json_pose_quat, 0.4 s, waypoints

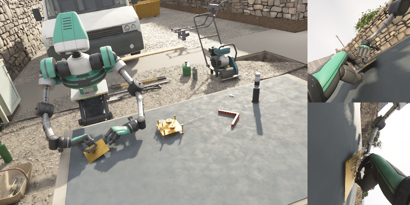R 632 3 789, 52 65 -56, -69 70 18, 0, tips 18 39 107, 19 55 107, 7 45 63, -10 43 56, -22 42 51. L 607 83 795, 18 -74 -64, -16 63 -77, 16, tips 15 -31 124, 24 -62 126, 6 -62 125, -10 -40 66, -21 -39 60. Base. Camera 1679 181 1563, -87 16 -47, 26 96 -14
{"right": {"position": [0.632, 0.003, 0.789], "rotation": [0.400, -0.294, 0.832, 0.248], "gripper": 0.000, "thumb": [0.018, 0.039, 0.107], "index": [0.019, 0.055, 0.107], "middle": [0.007, 0.045, 0.063], "ring": [-0.010, 0.043, 0.056], "little": [-0.022, 0.042, 0.051]}, "left": {"position": [0.607, 0.083, 0.795], "rotation": [0.050, -0.109, 0.900, -0.419], "gripper": 0.016, "thumb": [0.015, -0.031, 0.124], "index": [0.024, -0.062, 0.126], "middle": [0.006, -0.062, 0.125], "ring": [-0.010, -0.040, 0.066], "little": [-0.021, -0.039, 0.060]}, "base": [0.000, 0.000, 0.000]}

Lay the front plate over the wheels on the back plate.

{"right": {"position": [0.632, 0.003, 0.790], "thumb": [0.021, 0.062, 0.088], "index": [0.024, 0.034, 0.090], "ring": [-0.010, 0.042, 0.056], "little": [-0.021, 0.042, 0.051]}, "left": {"position": [0.611, 0.054, 0.791], "rotation": [0.064, -0.135, 0.895, -0.421], "thumb": [0.015, -0.032, 0.124]}}
